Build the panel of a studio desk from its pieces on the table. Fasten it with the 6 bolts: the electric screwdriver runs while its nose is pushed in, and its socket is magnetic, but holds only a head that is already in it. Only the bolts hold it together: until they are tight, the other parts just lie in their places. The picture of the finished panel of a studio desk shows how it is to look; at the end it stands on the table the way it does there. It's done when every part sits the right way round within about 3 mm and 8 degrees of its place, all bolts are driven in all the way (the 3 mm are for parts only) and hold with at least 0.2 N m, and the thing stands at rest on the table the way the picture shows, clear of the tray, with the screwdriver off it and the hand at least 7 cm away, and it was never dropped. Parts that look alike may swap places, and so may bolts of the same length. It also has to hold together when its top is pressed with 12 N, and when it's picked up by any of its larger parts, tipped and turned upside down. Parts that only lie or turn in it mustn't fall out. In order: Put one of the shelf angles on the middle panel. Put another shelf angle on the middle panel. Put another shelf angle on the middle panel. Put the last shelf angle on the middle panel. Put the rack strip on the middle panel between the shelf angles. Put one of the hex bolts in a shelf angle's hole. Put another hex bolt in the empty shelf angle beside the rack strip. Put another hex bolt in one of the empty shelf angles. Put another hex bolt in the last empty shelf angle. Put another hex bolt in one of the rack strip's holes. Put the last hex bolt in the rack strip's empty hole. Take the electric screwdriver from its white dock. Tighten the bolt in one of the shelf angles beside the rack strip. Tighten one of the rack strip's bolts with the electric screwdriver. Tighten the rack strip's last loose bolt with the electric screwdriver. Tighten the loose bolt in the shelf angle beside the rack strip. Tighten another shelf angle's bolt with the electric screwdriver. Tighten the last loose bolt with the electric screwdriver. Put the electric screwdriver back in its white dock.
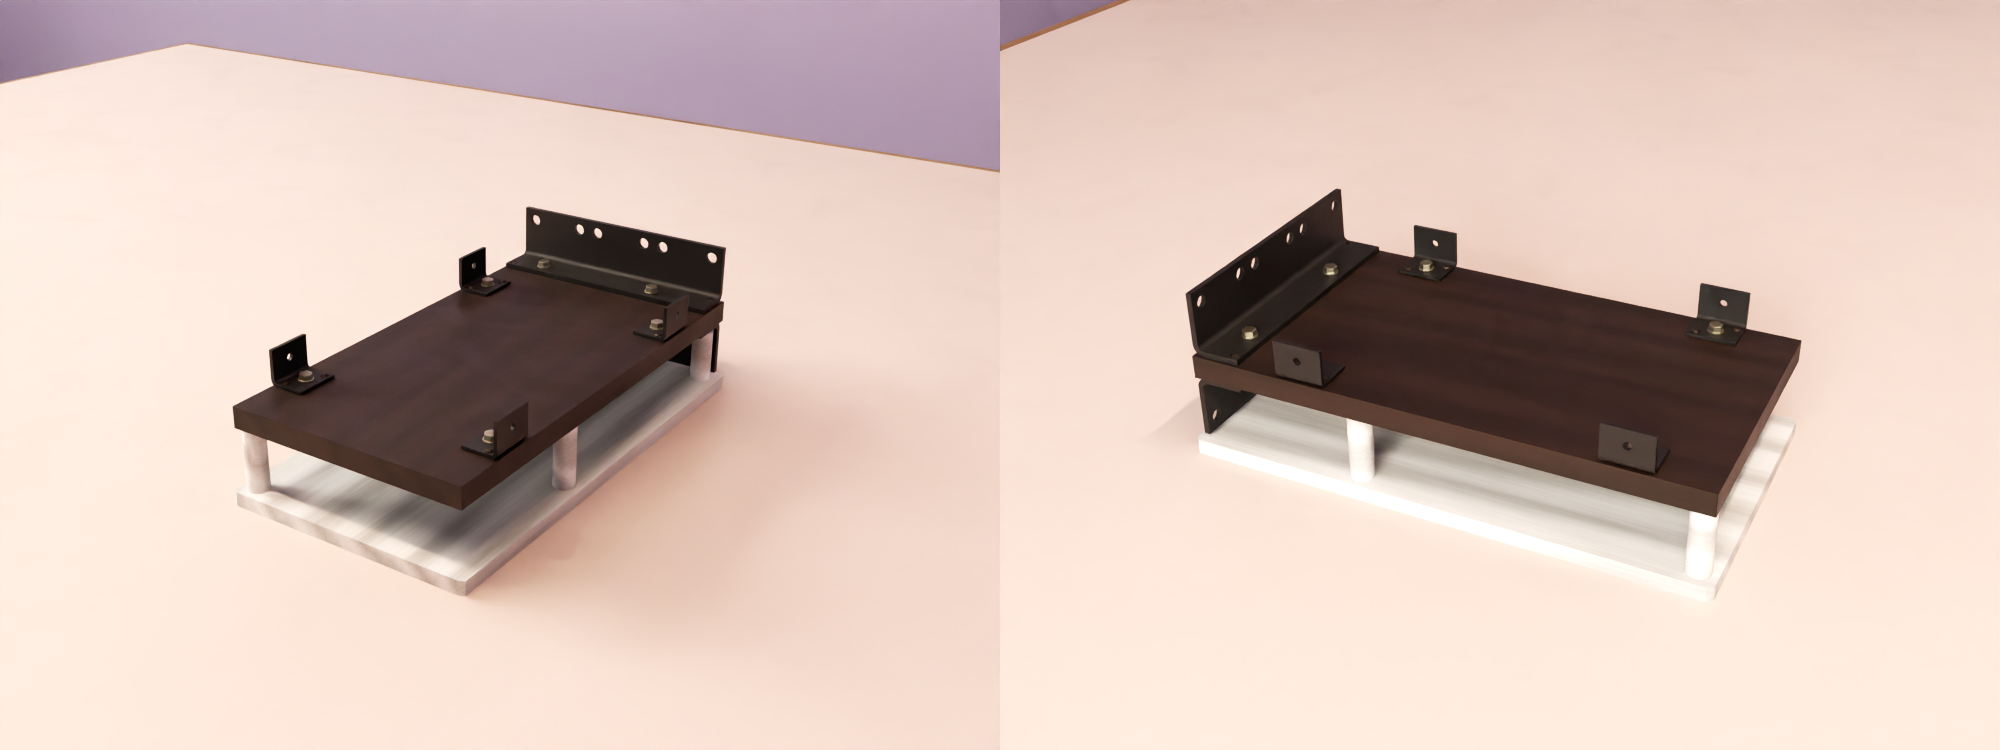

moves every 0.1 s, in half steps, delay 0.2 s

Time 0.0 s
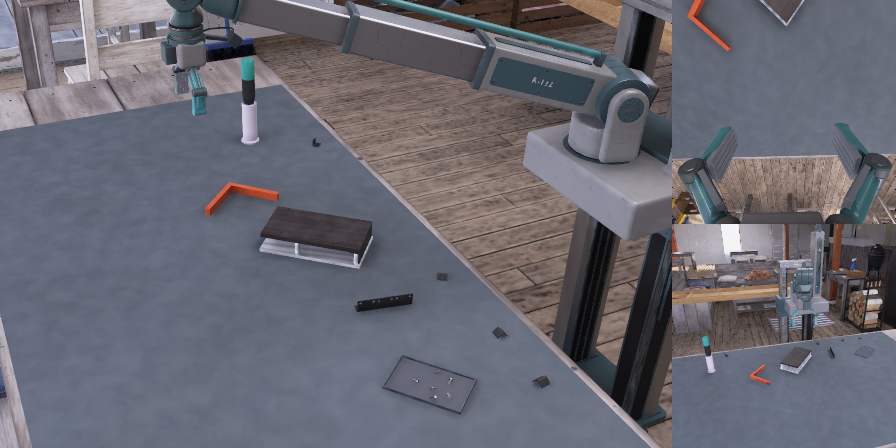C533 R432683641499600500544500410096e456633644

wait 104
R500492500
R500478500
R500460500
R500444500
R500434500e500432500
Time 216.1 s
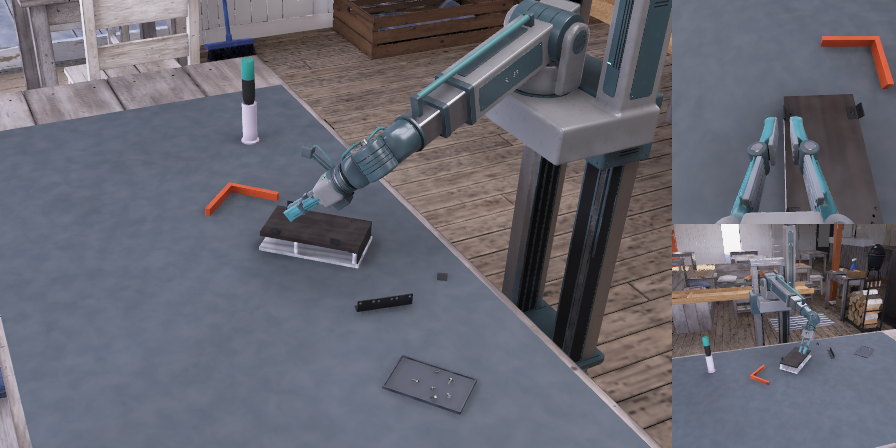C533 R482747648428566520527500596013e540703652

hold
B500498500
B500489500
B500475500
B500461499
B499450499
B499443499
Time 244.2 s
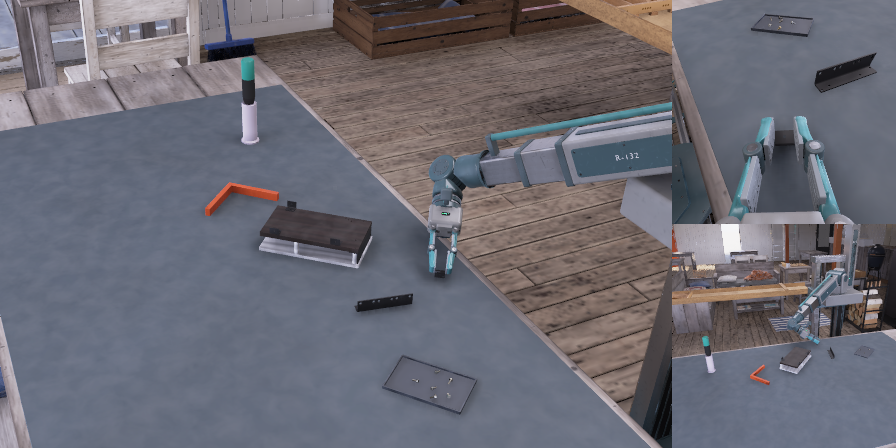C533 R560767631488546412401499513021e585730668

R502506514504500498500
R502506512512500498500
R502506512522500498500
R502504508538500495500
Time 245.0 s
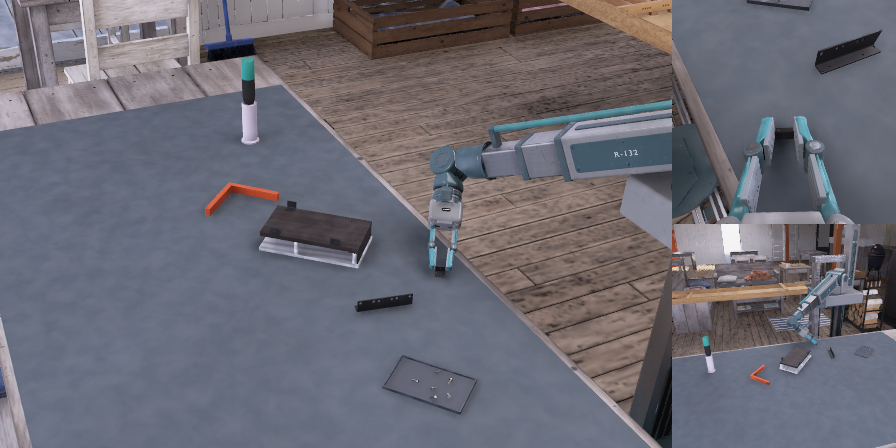C533 R561769635489562422401500513021e585723666

R500502492574500490500
R500504492572500490500
R500504492568500492500
R498506492560500493500
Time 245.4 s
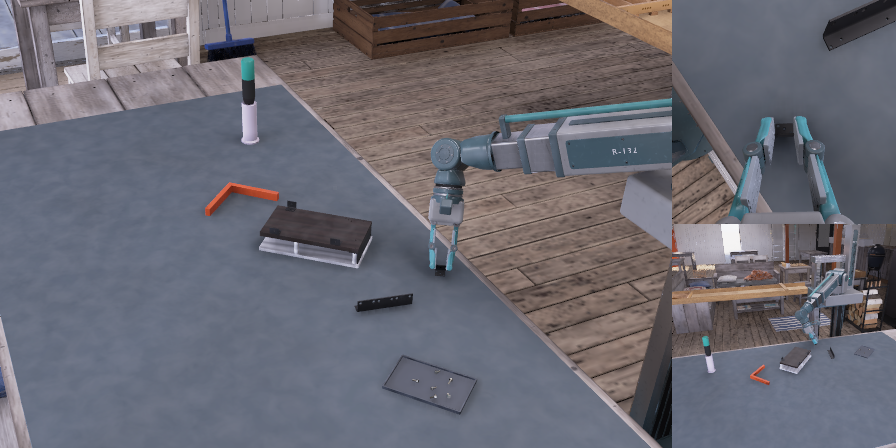C533 R561768634494589455401500513021e585710648

R498506494548500495500
R498506496534500497500
R500506498520500498500
hold
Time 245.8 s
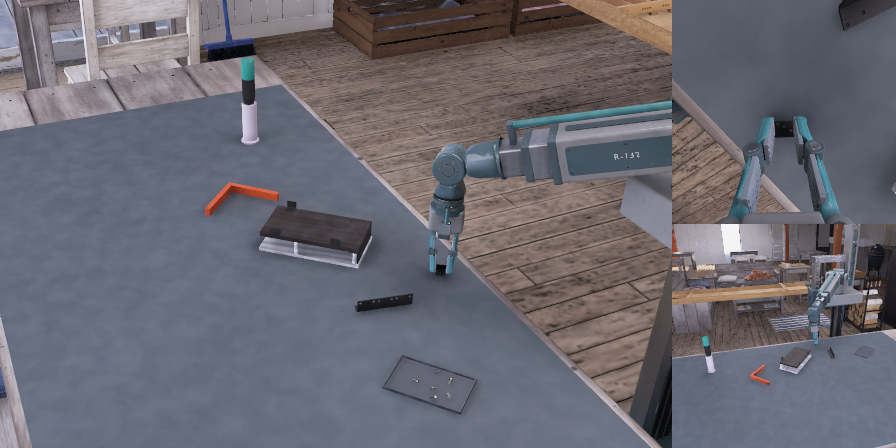C533 R560769632498600491401499513021e584705631

R500506498502500500490
hold
R500504498
hold
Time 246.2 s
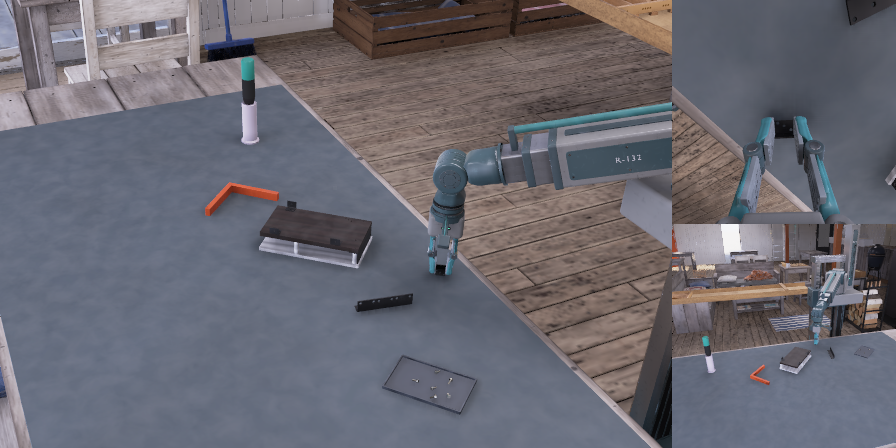C533 R560769632499600500401499513021e584705626

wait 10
R500500498
R498494500
R490486506
R476476521496502500500
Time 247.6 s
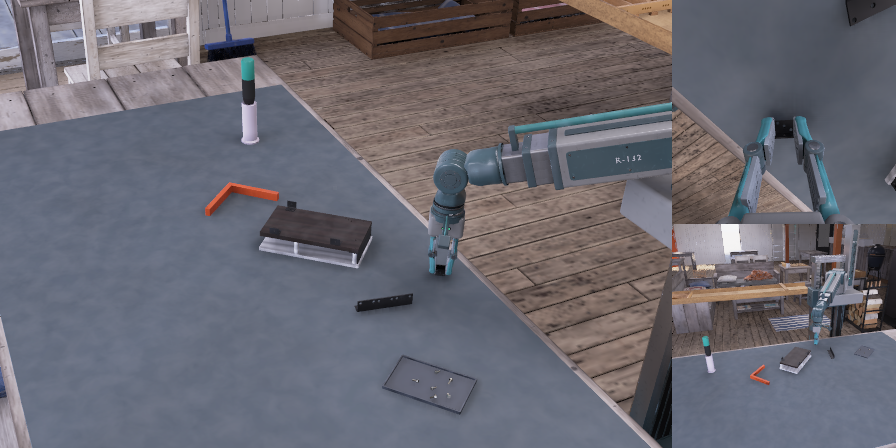C533 R560769632499600500401499513020e584705626

R459470535492504500500
R441468551490506502500
R427468566488508502500
R420466574488508502500
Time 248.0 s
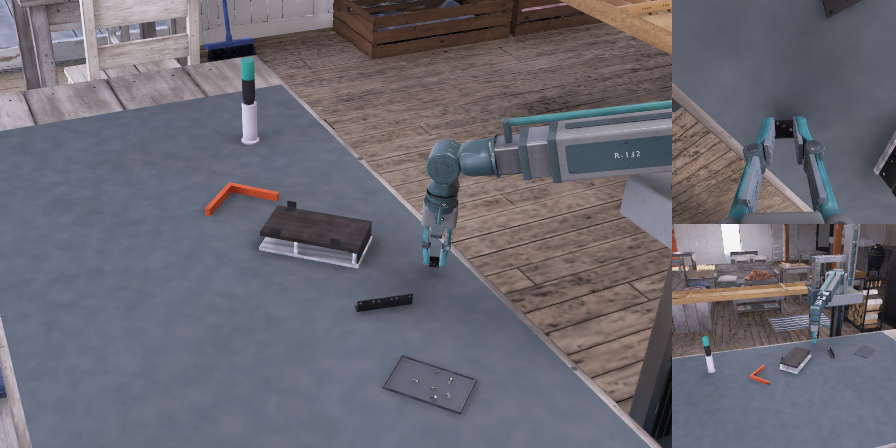C533 R556765636498600497401499514020e581702629

R414464580488508502500
R412464580488508504500
R410466580486508504500
R410468580486508504500
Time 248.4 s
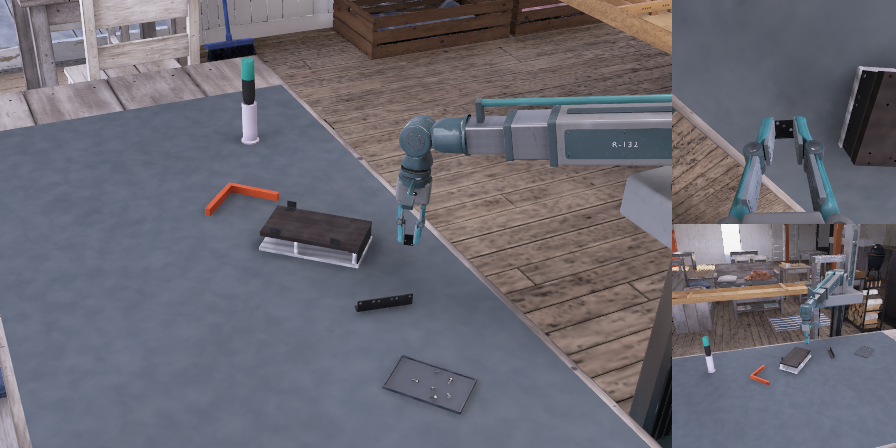C533 R542759648497599490402499519020e568698643

R410468580486508502500
R414472576488508502500
R418476574488508502500
R427484564490508502500
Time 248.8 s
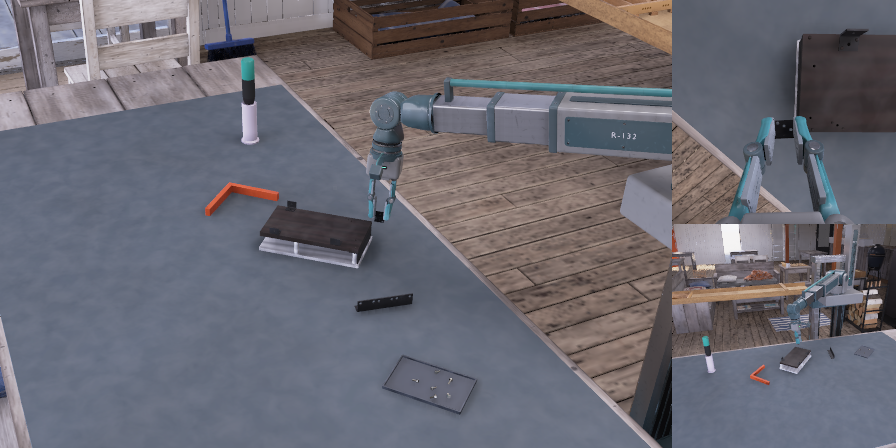C533 R526753662494598482403499524020e554694660

R443496551492506502500
R463506535494504502500
R480510518
R492510508
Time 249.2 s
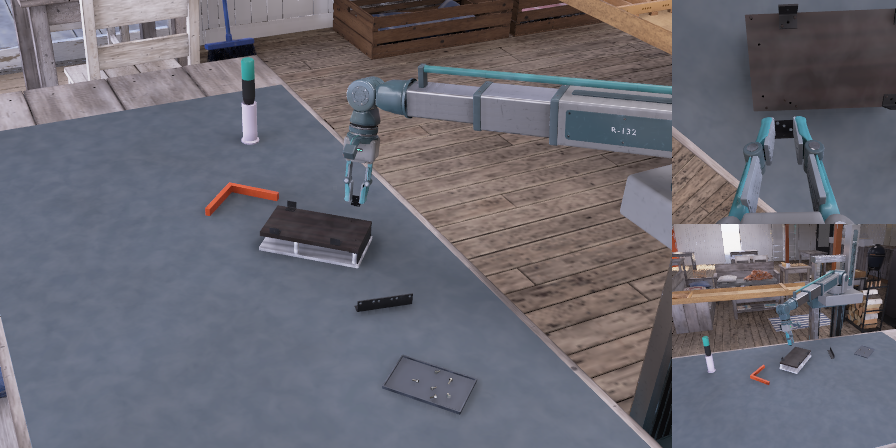C533 R514751673492597476404499528020e541692674

hold
R500504500
hold
hold
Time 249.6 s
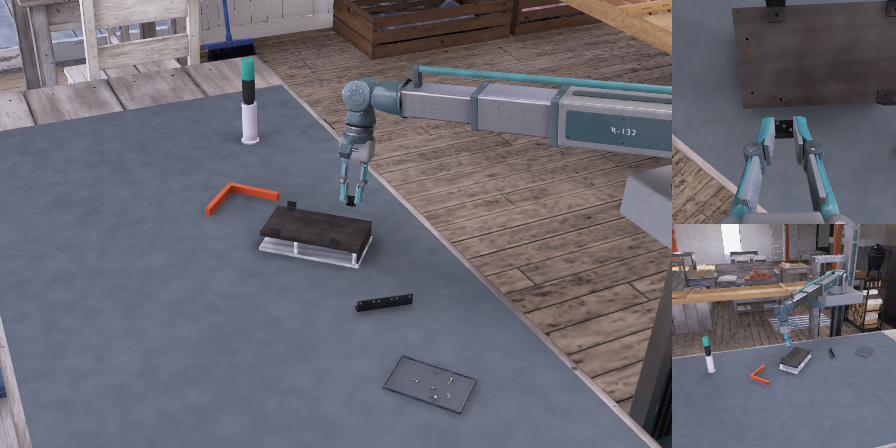C533 R513752674492597475404499528020e539694676

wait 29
R498502496
R498502492498500500500
R498506484
R498510478496498500500
R495514472496498502500
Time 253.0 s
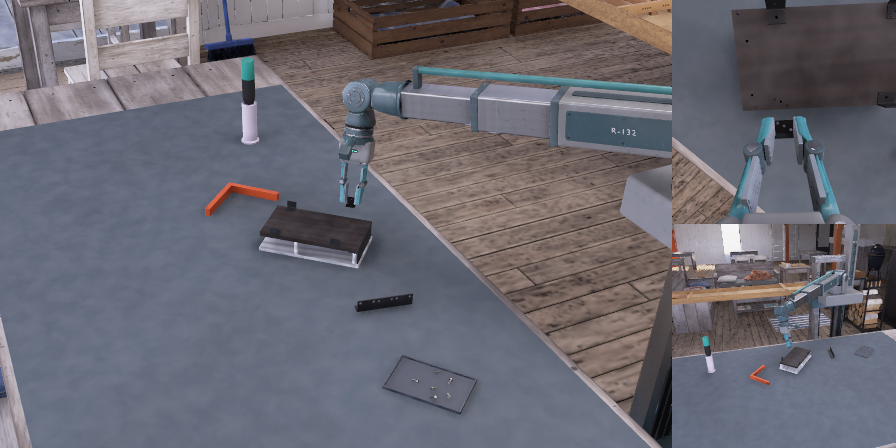C533 R512753674491596475404499528020e539694676

R493516470494498502500
R493516474
R496514478496500502500
R498514486
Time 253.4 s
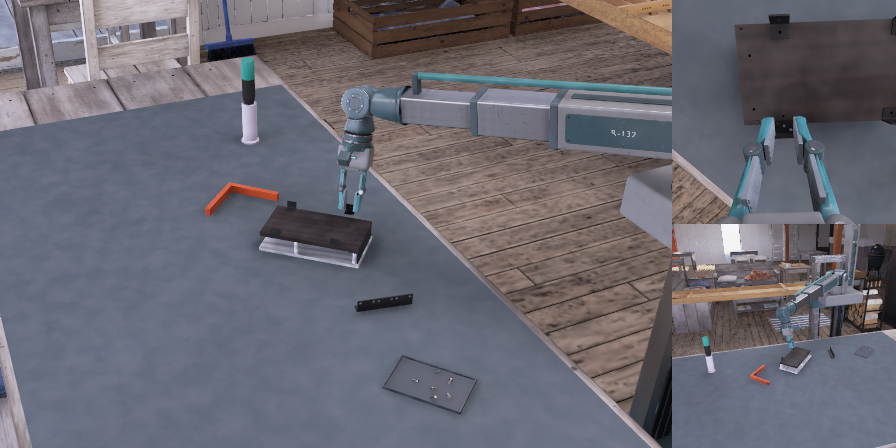C533 R512755669491596472404499527020e539697674

R500512494
R500510498
hold
hold
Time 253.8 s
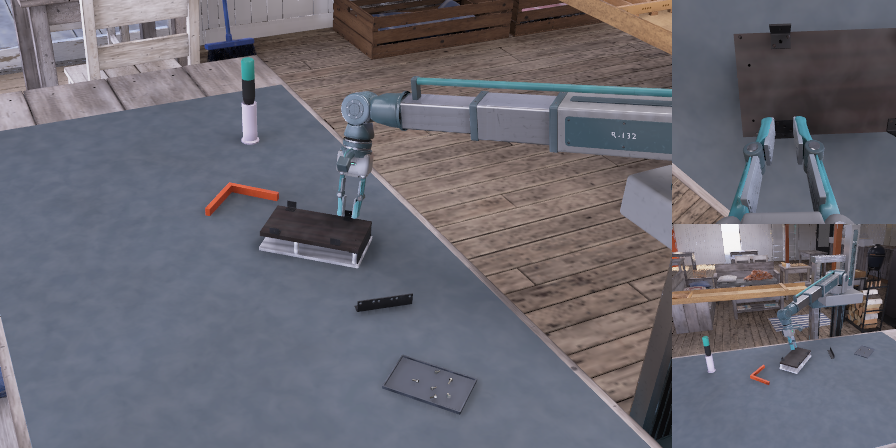C533 R511757667490595471404498527020e539699672

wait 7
R502502502
R502502504
R504502508
R502502508
R498502504
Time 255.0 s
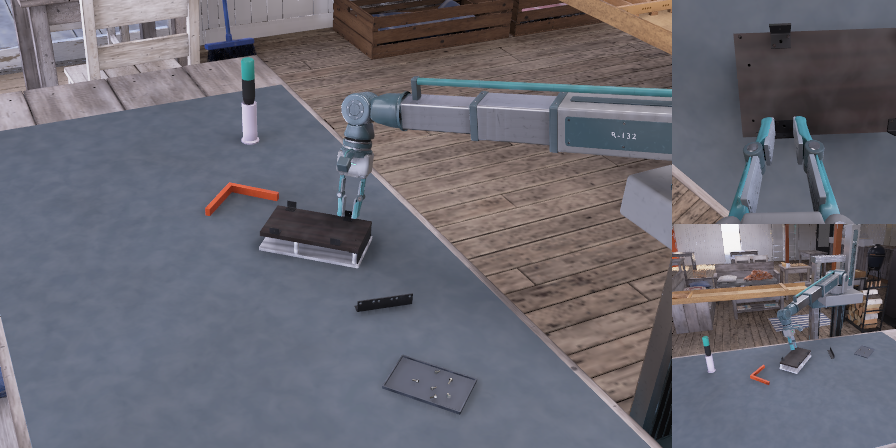C533 R511757667490595471404498527020e539699672

R496502498
R498502496
R502502498
hold
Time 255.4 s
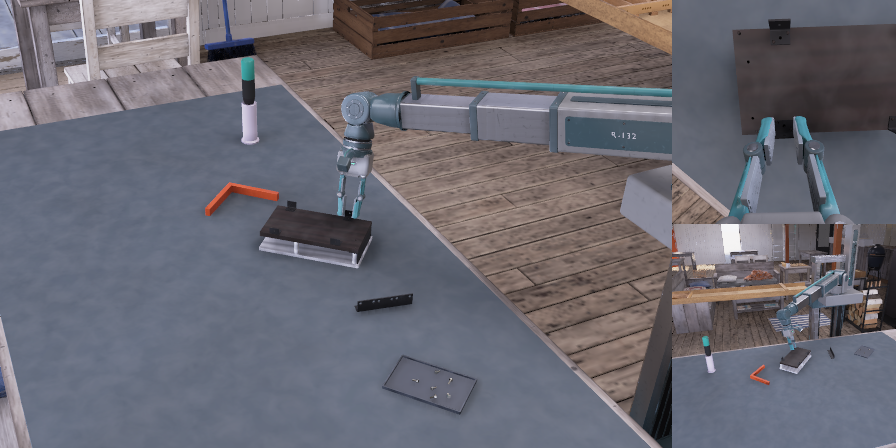C533 R511758668490595471404499527020e539699673

R504500500
R502500502
R500502502
R500504500
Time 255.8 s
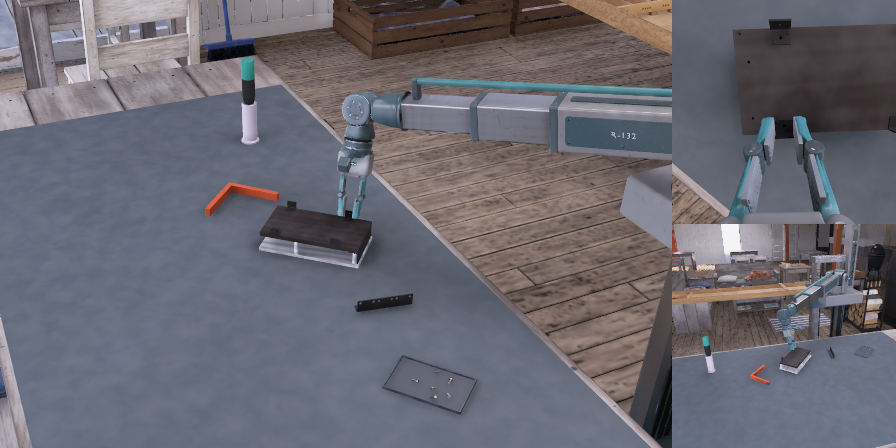C533 R512758668490595471404498527020e539699672

R500506498
hold
hold
hold
hold
